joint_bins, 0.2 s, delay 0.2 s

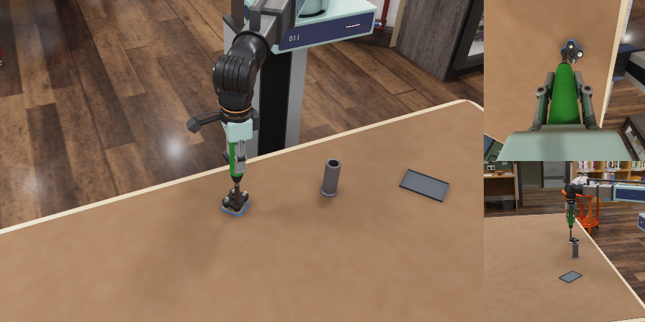R joints 41 89 83 83 1 -89 57, 524 -409 173, 0 1 -100, -99 13 0, 33. Torso joints 685. Base. Camera 1270 -720 879, -69 30 -66, 40 92 0

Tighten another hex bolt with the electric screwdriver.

128 130 128 128 128 127 128 61 128 128 128 128
